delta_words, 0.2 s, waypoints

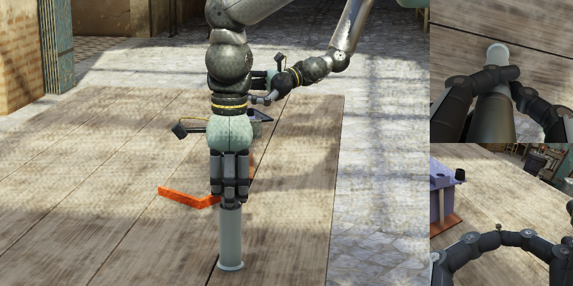R 78 437 1882, -87 22 -45, -50 -36 79, 0, tips 0 -9 129, 23 77 146, 0 5 131, -23 78 145. L 22 434 1127, 0 100 1, 3 -1 100, 24, tips 0 15 144, 23 9 139, 0 -27 146, -23 -1 146. Camera 568, 0 29 96, 100 1 0

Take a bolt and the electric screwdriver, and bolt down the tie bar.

R left 1 away 1 tipnear 2 ccw 2 tipleft 3t500505497i500501500m500494496r500500500 L left 2 up 13 near 3 tipaway 0 close 15t500471483i500501500m500529488r500498501
